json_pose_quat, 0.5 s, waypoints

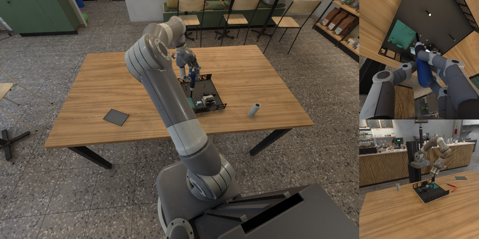R 610 -192 207, -26 -26 -93, 42 -90 14, 25, tips 0 -15 174, 30 5 173, 0 33 180, -30 10 175. Base. Head -22 57. Camera 5 131 781, 51 -20 -84, -37 -93 0
{"arm": {"position": [0.610, -0.192, 0.207], "rotation": [0.104, 0.961, 0.201, -0.159], "gripper": 0.025, "thumb": [0.000, -0.015, 0.174], "index": [0.030, 0.005, 0.173], "middle": [0.000, 0.033, 0.180], "ring": [-0.030, 0.010, 0.175]}, "base": [0.000, 0.000, 0.000], "head": [-0.383, 0.993]}

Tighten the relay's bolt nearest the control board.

{"arm": {"position": [0.610, -0.192, 0.204], "rotation": [0.102, 0.961, 0.201, -0.159], "gripper": 0.010, "thumb": [0.000, 0.003, 0.166], "middle": [0.000, -0.002, 0.167], "ring": [-0.030, 0.010, 0.176]}, "head": [-0.382, 0.994]}
